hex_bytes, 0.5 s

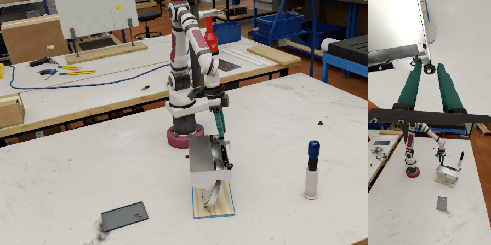R 73 626 1155, 11 99 -3, 25 0 97, 29. Camera 818, -4 45 89, 99 10 0

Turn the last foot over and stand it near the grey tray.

7F580172B800800800867
